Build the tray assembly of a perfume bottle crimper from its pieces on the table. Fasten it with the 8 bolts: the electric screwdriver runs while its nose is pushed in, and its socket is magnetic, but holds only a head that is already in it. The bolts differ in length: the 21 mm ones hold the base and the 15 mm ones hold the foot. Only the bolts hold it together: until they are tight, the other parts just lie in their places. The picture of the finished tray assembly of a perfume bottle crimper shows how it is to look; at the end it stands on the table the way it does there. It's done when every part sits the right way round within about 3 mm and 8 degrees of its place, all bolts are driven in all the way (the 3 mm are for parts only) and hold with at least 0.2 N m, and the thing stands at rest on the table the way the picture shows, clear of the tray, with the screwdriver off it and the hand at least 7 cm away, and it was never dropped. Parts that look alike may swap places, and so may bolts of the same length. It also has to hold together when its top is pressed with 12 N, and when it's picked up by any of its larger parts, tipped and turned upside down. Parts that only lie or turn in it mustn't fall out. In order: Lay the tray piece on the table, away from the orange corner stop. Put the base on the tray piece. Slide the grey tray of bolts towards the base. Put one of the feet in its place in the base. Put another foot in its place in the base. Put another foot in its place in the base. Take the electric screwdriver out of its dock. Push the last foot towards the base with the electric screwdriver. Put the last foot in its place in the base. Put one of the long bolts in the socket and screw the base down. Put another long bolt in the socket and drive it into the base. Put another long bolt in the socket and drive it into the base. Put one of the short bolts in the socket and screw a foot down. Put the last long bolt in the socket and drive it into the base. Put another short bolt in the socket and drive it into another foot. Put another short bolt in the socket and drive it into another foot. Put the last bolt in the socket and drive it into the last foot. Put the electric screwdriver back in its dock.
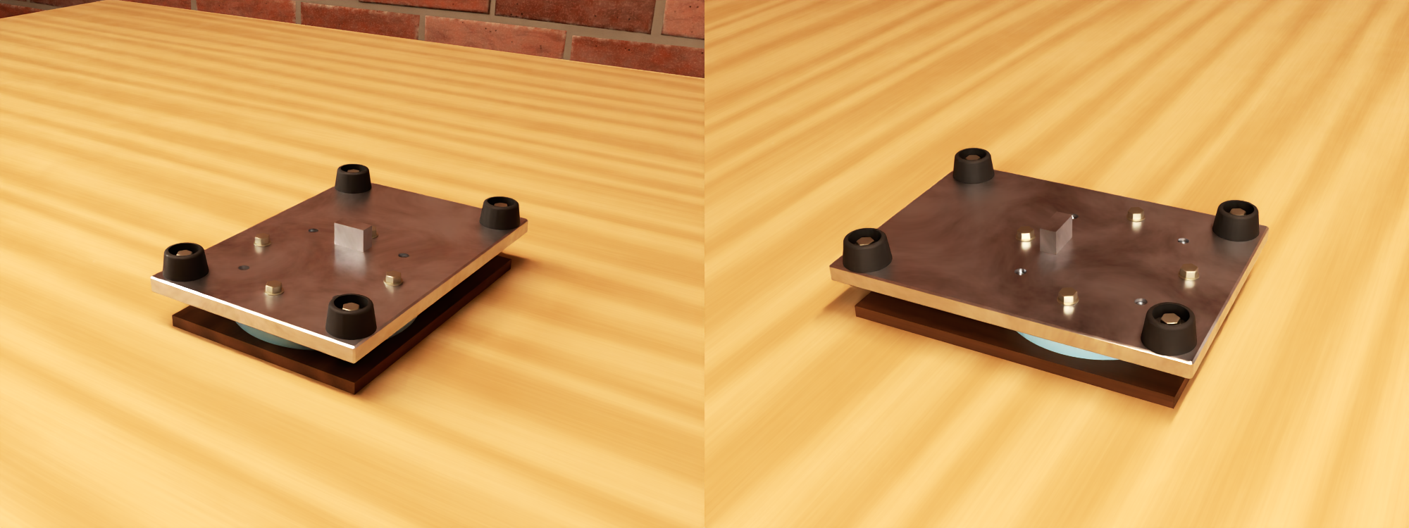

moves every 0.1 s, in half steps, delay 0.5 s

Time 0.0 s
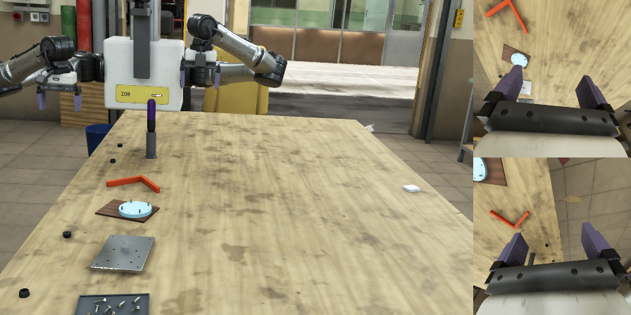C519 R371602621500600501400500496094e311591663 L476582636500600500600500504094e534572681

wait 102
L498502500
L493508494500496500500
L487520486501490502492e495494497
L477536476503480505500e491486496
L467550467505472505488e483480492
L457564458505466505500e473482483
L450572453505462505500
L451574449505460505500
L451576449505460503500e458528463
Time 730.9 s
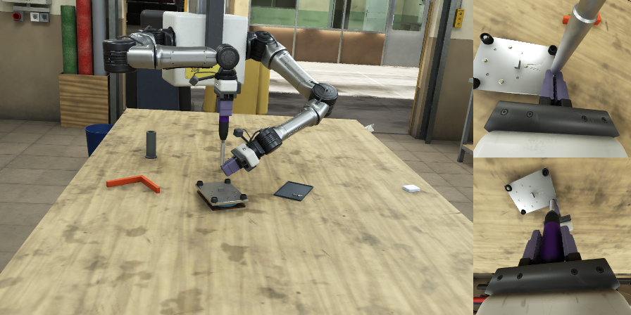C519 R497603641502600500475500597032e415561634 L498653641421554471465499594005e588601711

R497496497500488500500
R489496495500474500500
R479494493500452500500
R471496491500434500500
R470504488500422500500
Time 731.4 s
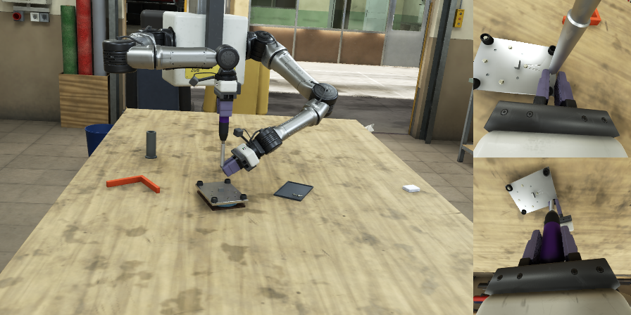C519 R497603641502600499475501597032e415561634 L498653641421554471465499594013e588601712

R470512488500418500500
R470516488500418500500e470502505
R470518488500418502500
R470516486500418502500
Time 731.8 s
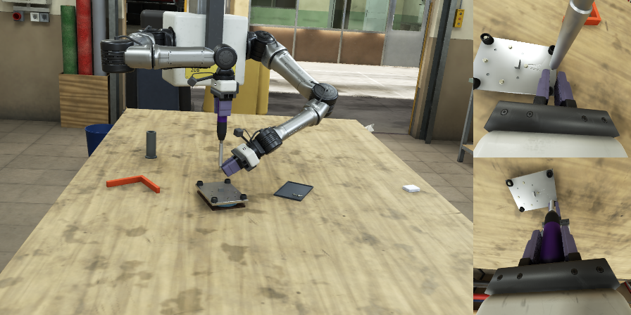C519 R493602639502600500451501587032e411561635 L499653641421554471465499594013e588601712

R472516487500416500500
R474516489500420500500
R475516492500428500500
R481512493500446500500
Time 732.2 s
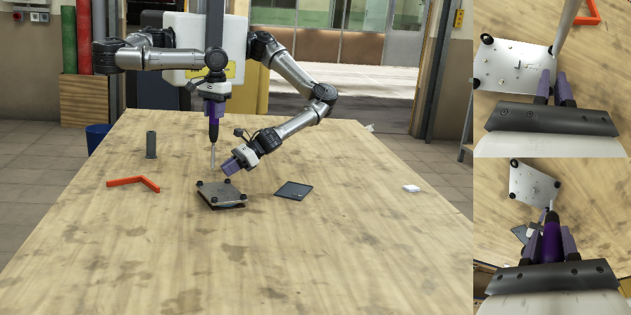C519 R487605637502600501410502545032e404562636 L499653641421554471465499594013e588601712

R487506495500466500500
R495500497500484500500
hold
R500498500
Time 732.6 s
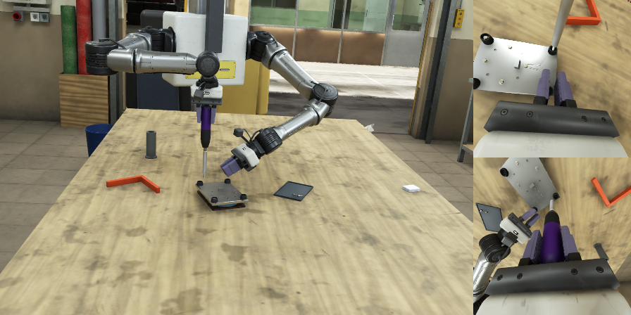C519 R481609634501600501401501487032e399565637 L498653641421554471465499594013e588601712

hold
hold
hold
hold
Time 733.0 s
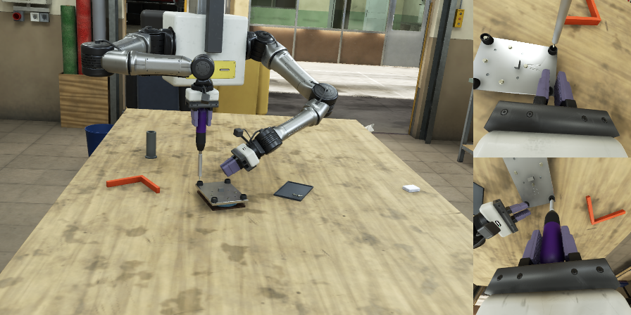C519 R479611633501600501406502465032e397565638 L498653641421554471465499594013e588601712

hold
hold
hold
hold
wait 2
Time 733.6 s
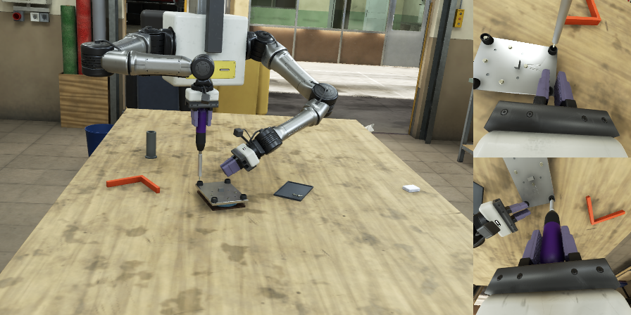C519 R479611633501600501406502466032e397565638 L498653641421554471465499594013e588601712

hold
hold
hold
hold
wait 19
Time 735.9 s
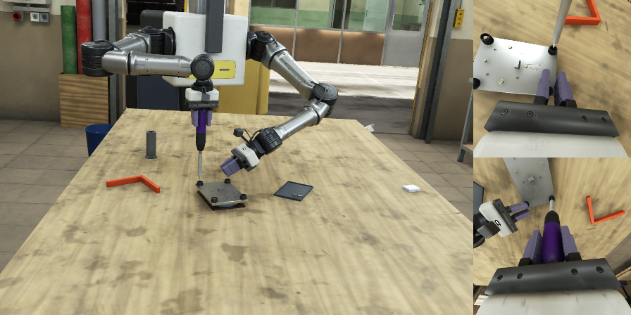C519 R479611633501600501406502466032e397565638 L498653641421554471465499594013e588601712

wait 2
R500500500
R501502502
R503506503
R502508500
R500508500
R500508500
R500506500498498500500
R500504500
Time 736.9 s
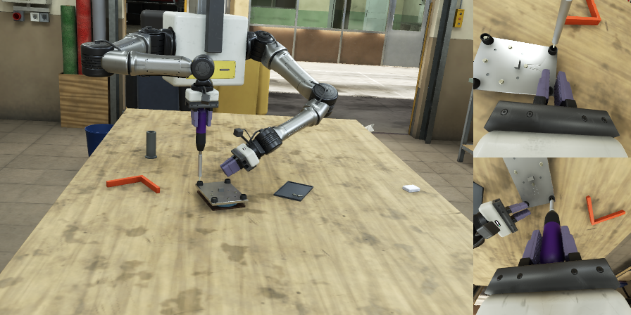C519 R479611634501600501406502466032e397566638 L498653641421554471465499594013e588601712

R500506500500500500500
R500508498
R500510500
R498510500
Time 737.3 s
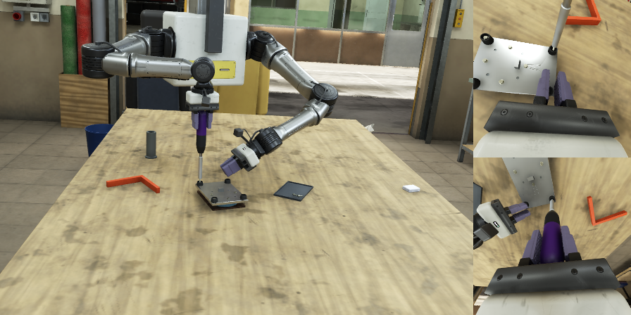C519 R479613634501600501406501466032e397566638 L498653641421554471465499594013e588601712

hold
hold
hold
hold
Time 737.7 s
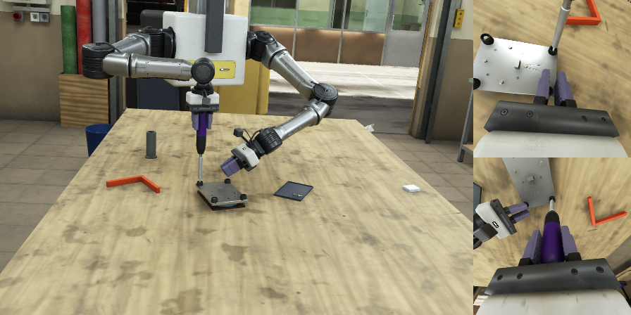C519 R479614634501600501406501465032e397567638 L498653641421554471465499594013e588601712

hold
hold
hold
hold
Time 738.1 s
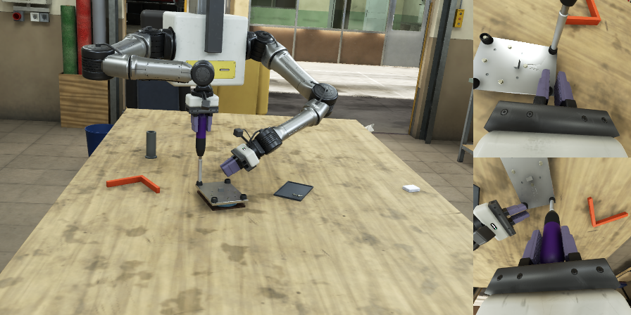C519 R479615634501600501406501465032e397567638 L498653641421554471465499594013e588601711

R500498500
hold
hold
hold
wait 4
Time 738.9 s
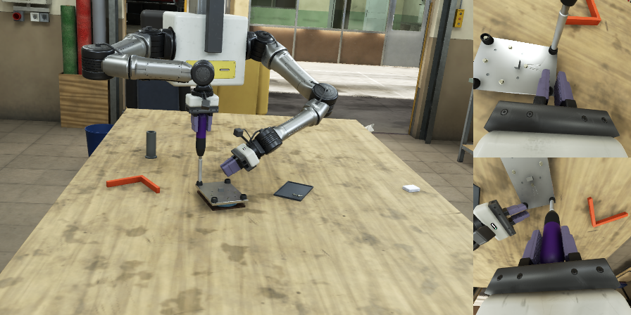C519 R479615634501600501406501465032e397567638 L498653641421554471465499594013e588601712

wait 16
L498500500500500500503
L489500495
L477500492500500502495
R500500500 L460500488
L446504485
L454516485498500500493
L473528491498500500496
R498500501 L490530498500500500497
L500522500500500500497
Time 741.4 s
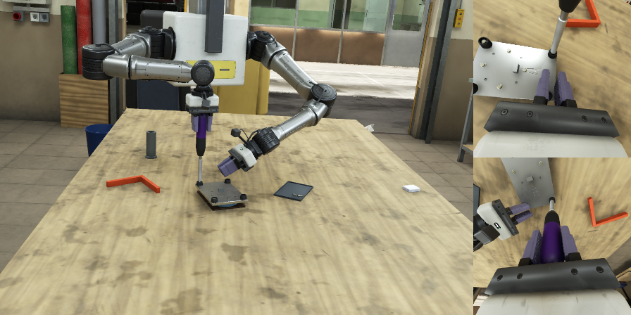C519 R479615634501600501406501465032e397567638 L494653640421553471465498594016e585601709

R499500498 L500514500
L500510500
R501500496
hold
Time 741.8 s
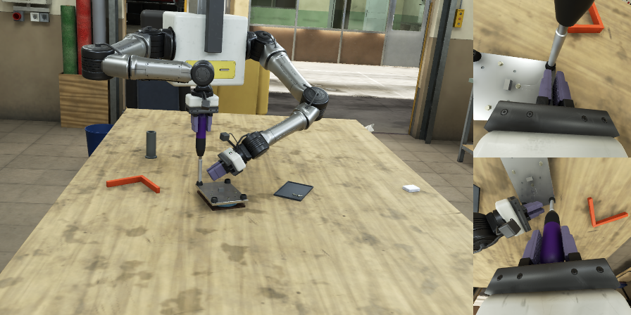C519 R479615634501600501406501465032e397568638 L487658638421553471465499594008e578605706

R502500499
R504500501
R503500503
R501500504
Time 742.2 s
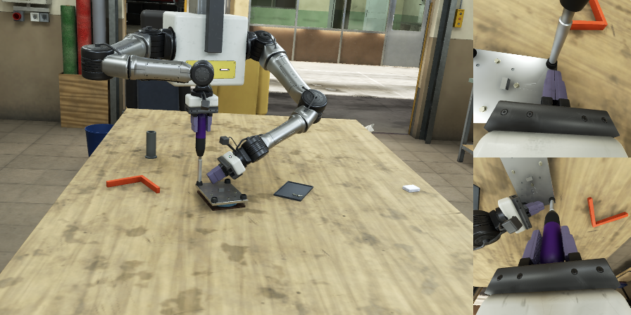C519 R479615633501600501406502465032e397568638 L487659637420553471465499594000e577607707

R499500504
R497500503
hold
R496500501
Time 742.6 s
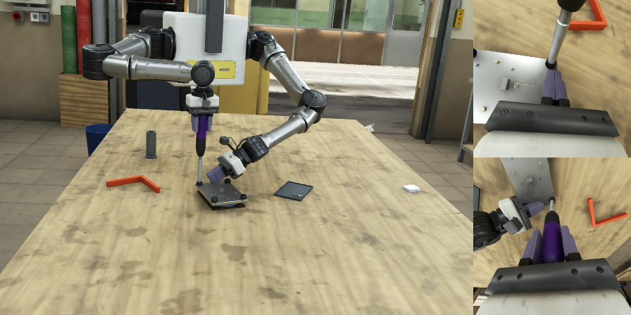C519 R479615633501600501406501465032e398568638 L487659637420553471465499594000e577607707

R496500499
R497500497
R500502498500500502500
R502502499
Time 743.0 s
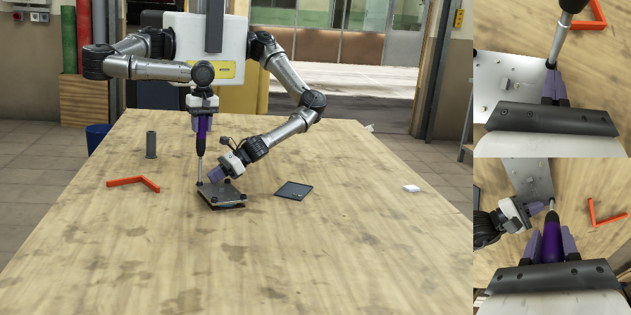C519 R479616634501600500406501465032e397568638 L487659637420553471465499594000e577607707

R502502499
R502502500
hold
hold
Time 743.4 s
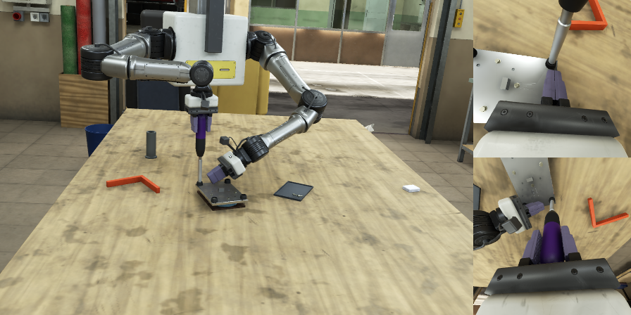C519 R479616633502600501406502465032e397568638 L487659637420553471465499594000e577607707

R500502502
hold
R498502501
R498504501
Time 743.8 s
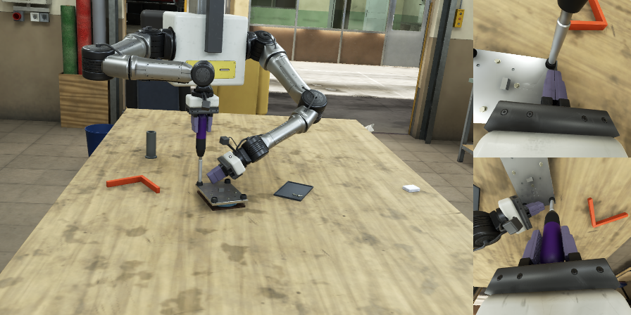C519 R479616633501600501406501465032e397568638 L487659637420553471465499594000e577607707

R500506502
R500508502
R500508502
R500508502
